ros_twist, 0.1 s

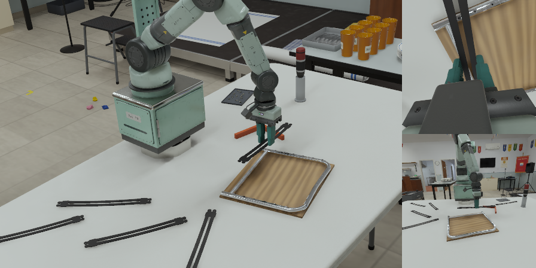R 387 103 98, 0 0 -100, 100 7 0, 27. Camera 1361 -1194 1006, -62 63 -47, 74 67 -8

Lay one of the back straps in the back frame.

twist: {linear: {x: -0.002, y: -0.052, z: 0.015}, angular: {x: 0.02, y: -0.01, z: 0.42}}
gripper: {position: 0.021}
